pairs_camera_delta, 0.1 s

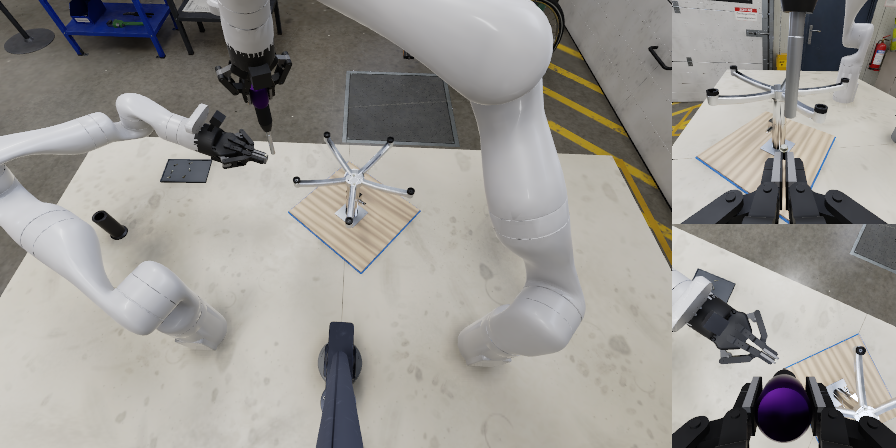R -155 -264 627, -14 21 97, 93 -32 20, 36. L -201 -173 806, 95 30 10, -21 81 -54, 2. Camera 1570, 0 -51 -86

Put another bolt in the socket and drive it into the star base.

R: position x=+0 y=+0 z=-1 grip=-10 | L: position x=+9 y=+2 z=-3 rotation rx=+2.8 ry=+2.1 rz=-0.5 grip=-2
